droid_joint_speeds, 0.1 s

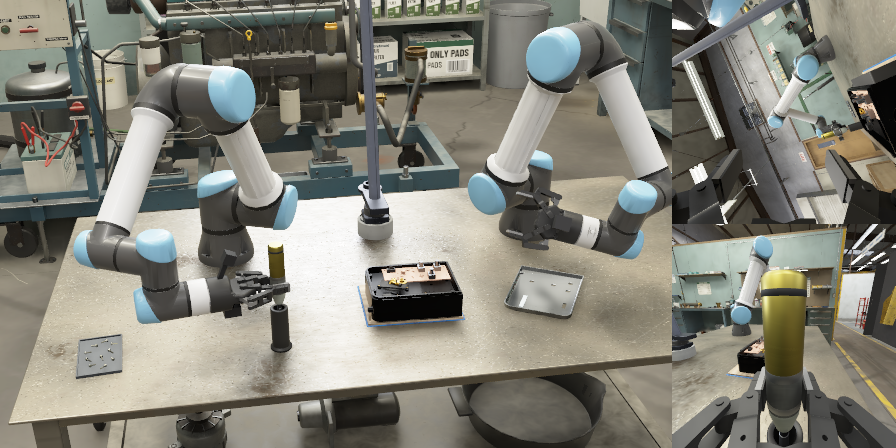R joints -28 32 101 43 38 1, 533 -309 159, -17 99 -1, 99 17 0, 33. L joints -34 23 123 37 51 -131, 363 278 199, -26 -93 25, 41 -34 -85, 85. Camera 2127 -376 1045, -90 11 -43, 14 99 -3

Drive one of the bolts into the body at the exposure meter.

[0.02, -0.18, -0.10, -0.29, -0.02, 0.00, 0.73, 0.40, -0.11, -0.65, -0.05, 0.24, 1.02, 0.00]
